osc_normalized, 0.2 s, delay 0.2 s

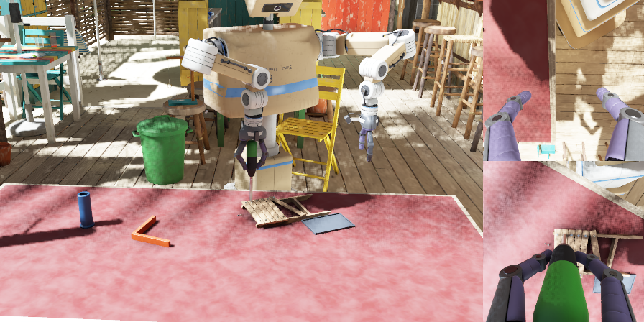R 292 -214 160, -2 -2 -100, 14 99 -2, 28, tips 0 -23 145, 0 22 146. L 345 235 151, 0 0 -100, -89 45 0, 100, tips 0 58 146, 0 -58 147. Base. Camera 1710 -998 828, -82 43 -37, 46 89 0

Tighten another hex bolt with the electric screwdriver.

[-0.001, -0.005, -0.011, 0.000, 0.000, 0.000, 0.79, 0.000, 0.000, 0.000, 0.000, 0.000, 0.000, 0.000, 0.002, 0.000, 0.000, 0.000, 0.000, -0.58, 0.000, 0.000, 0.000, 0.000, 0.000, 0.000, 0.000, 0.000, 0.000]
